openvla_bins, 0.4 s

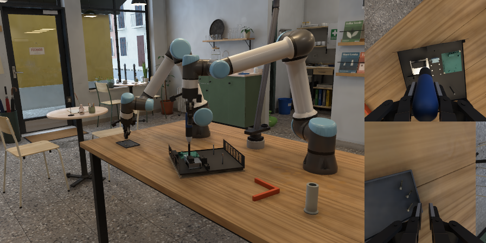R -361 84 2030, -13 80 58, -37 -59 72, 13. L 35 -11 1499, -1 97 22, -3 -22 97, 32. Camera 567, -3 -97 -22

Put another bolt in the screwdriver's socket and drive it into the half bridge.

128 128 128 128 128 128 40 128 129 128 128 128 128 0
